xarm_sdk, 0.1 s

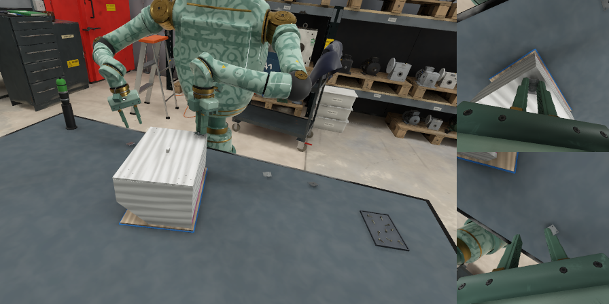R 324 -247 117, -9 24 -97, 66 -72 -24, 42. L 375 66 184, 1 0 -100, 52 85 0, 16. Base. Camera 1128 355 574, -84 -20 -51, -29 95 10
right.set_servo_cartesian([324.1, -246.9, 117.3, -165.9, -5.3, 41.2])
right.set_gripper_position(322)
left.set_servo_cartesian([375.1, 66.0, 183.7, 179.9, 0.3, 148.7])
left.set_gripper_position(125)
base.move(0.0, 0.0, 0.0)

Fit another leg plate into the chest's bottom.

right.set_servo_cartesian([320.1, -258.0, 91.2, -171.2, -4.9, 49.7])
left.set_servo_cartesian([375.3, 66.0, 183.8, 179.9, 0.3, 148.7])
left.set_gripper_position(94)
base.move(0.0, -0.1, 0.0)
